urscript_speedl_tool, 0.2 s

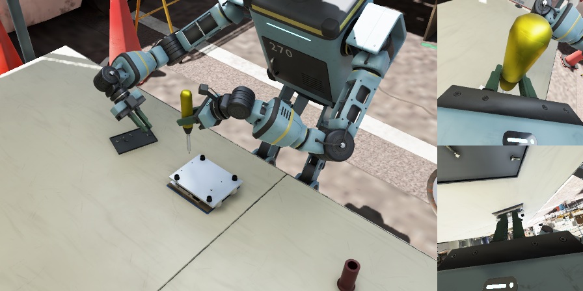R -242 1045 1257, 63 65 -43, 64 -12 76, 11. L -100 914 1144, -80 51 31, 36 0 93, 35. Base. Camera 1136, 0 67 74, 100 0 0

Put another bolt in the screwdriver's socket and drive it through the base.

speedl(in_tool([0.177, -0.013, -0.101, 0.38, 1.69, 0.44]), a=5) # right
rq_move(230) # right
speedl(in_tool([-0.082, -0.010, 0.010, 0.00, 0.00, 0.00]), a=5) # left
rq_move(196) # left
set_base([0.000, 0.000, 0.00])
